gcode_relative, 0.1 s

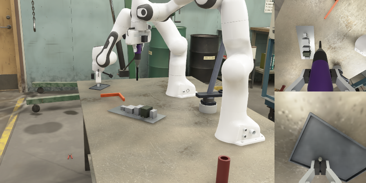R 560 -660 775, 2 -2 -100, 11 99 -1, 2. L 383 -155 1103, 1 -1 -100, -75 -66 0, 37. Camera 793 1524 1346, -23 -93 -27, -97 23 1

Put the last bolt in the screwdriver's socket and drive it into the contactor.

T1 G91 G1 X0.0 Y0.0 Z0.0 A0.0 B0.0 C0.0 S5.6
T2 G91 G1 X0.0 Y0.0 Z0.0 A0.0 B0.0 C0.0 S0.0
